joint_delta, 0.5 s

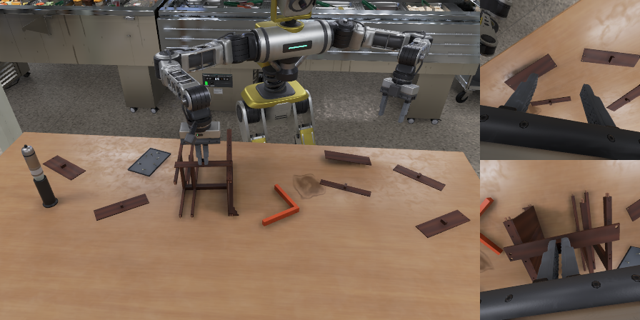R joints 103 68 -99 79 94 -95 27, 460 -462 195, -1 0 -100, -30 -95 0, 7. L joints 77 63 -68 116 89 -89 -15, 417 233 182, 13 -17 -98, 92 39 5, 65. Torso joints 361. Base. Camera 1353 -636 888, -75 24 -61, 32 95 -1

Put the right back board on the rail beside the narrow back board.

R496500487500502518499494 L468339404495429528390500 T502 B500500500
